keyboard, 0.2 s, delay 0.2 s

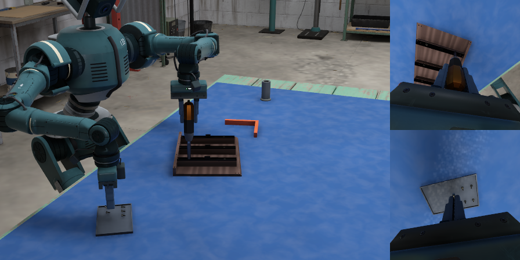R -238 701 1246, 0 100 0, -13 0 99, 2. L -28 576 1558, -1 100 1, -100 -1 -4, 32. Base. Camera 747, -1 37 93, 100 1 0

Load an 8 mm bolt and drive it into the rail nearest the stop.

R> x2 L> x31
